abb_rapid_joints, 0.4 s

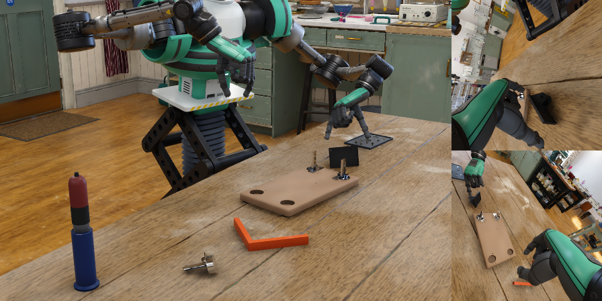R joints 124 83 -102 112 108 -66 -16, 469 -287 287, 0 1 -100, 71 70 1, 15, tips 15 26 124, 15 69 126, 6 43 74, -10 40 66, -22 39 59. L joints 33 44 -25 105 91 -87 -102, 449 154 89, 35 -25 -90, 60 80 1, 72, tips 15 13 123, 15 -106 123, 6 -44 74, -10 -40 66, -21 -39 60. Torso joints 232. Base. Camera 1516 -1206 594, -73 61 -31, 65 76 -1
T_ROB_R: MoveAbsJ [123.6,82.6,-101.6,112.0,108.3,-65.5,-15.8], vmax, fine, tool0;
T_ROB_R: g_MoveTo 15.3;
T_ROB_R: Set_thumb [14.9,25.7,124.4];
T_ROB_R: Set_index [15.4,68.5,125.7];
T_ROB_R: Set_middle [6.4,43.5,73.8];
T_ROB_R: Set_ring [-9.6,40.5,65.8];
T_ROB_R: Set_little [-21.6,39.1,59.4];
T_ROB_L: MoveAbsJ [32.6,44.4,-25.2,104.8,91.3,-86.8,-101.6], vmax, fine, tool0;
T_ROB_L: g_MoveTo 72.5;
T_ROB_L: Set_thumb [14.7,12.6,122.8];
T_ROB_L: Set_index [15.1,-106.1,123.5];
T_ROB_L: Set_middle [6.4,-43.7,74.4];
T_ROB_L: Set_ring [-9.7,-40.1,66.2];
T_ROB_L: Set_little [-21.5,-39.0,59.6];
Set_torso [232.0];
Set_base [0.0,0.0,0.0];

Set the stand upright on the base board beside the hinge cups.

T_ROB_R: g_MoveTo 15.5;
T_ROB_R: Set_thumb [15.1,25.7,124.6];
T_ROB_R: Set_index [15.4,68.2,125.6];
T_ROB_R: Set_middle [6.4,43.5,74.0];
T_ROB_R: Set_ring [-9.6,40.5,65.9];
T_ROB_R: Set_little [-21.4,39.1,59.5];
T_ROB_L: MoveAbsJ [35.4,42.6,-27.9,103.6,88.9,-88.0,-93.9], vmax, fine, tool0;
T_ROB_L: g_MoveTo 72.1;
T_ROB_L: Set_thumb [14.7,12.9,123.3];
T_ROB_L: Set_index [15.2,-106.0,123.5];
T_ROB_L: Set_middle [6.2,-43.6,74.2];
T_ROB_L: Set_little [-21.4,-39.1,59.8];
Set_base [0.1,0.0,0.0];
